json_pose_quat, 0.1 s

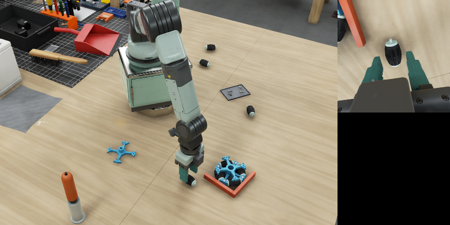R 454 5 51, 0 0 -100, 55 -83 0, 44. Camera 1254 -290 1082, -72 20 -66, 27 96 0
{"arm": {"position": [0.454, 0.005, 0.051], "rotation": [0.001, 0.958, 0.288, -0.001], "gripper": 0.044}}

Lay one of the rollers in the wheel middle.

{"arm": {"position": [0.454, 0.005, 0.046], "rotation": [0.001, 0.958, 0.286, -0.001]}}
